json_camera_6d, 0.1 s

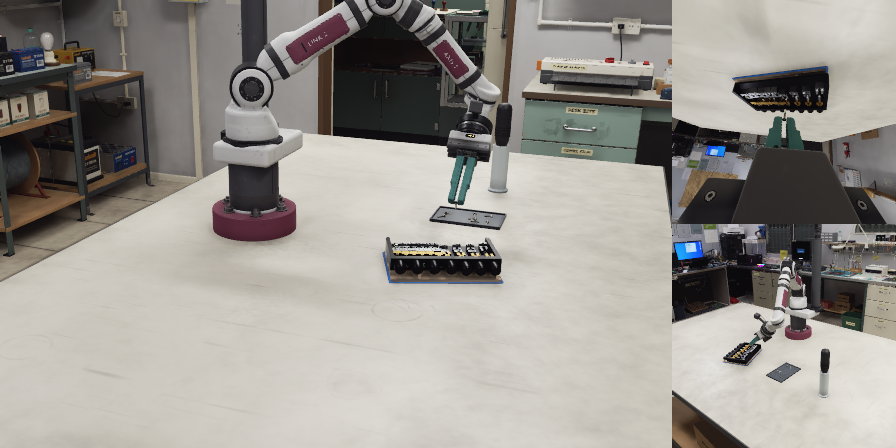R 225 -50 1441, -28 85 -45, 94 16 -29, 6. Camera 532, 1 -94 -33
{"arm": {"position": [0.225, -0.050, 1.441], "rotation": [0.177, 0.502, 0.847, 0.944, 0.157, -0.291], "gripper": 0.006}}

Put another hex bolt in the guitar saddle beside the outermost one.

{"arm": {"position": [0.200, -0.029, 1.405], "rotation": [0.177, 0.711, 0.680, 0.890, 0.180, -0.419], "gripper": 0.000}}
